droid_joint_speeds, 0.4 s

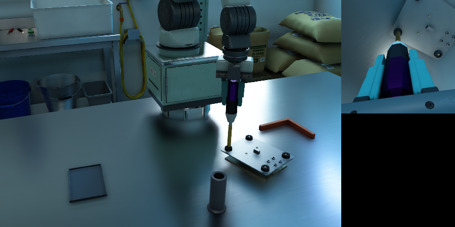R joints -10 26 -9 127 9 28 25, 375 -13 960, 0 1 -100, 52 85 1, 32. Camera 1160 -483 1364, -84 30 -44, 34 94 -1

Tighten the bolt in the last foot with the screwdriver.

[0.00, 0.01, 0.00, -0.01, -0.01, 0.00, 0.00, 1.00]
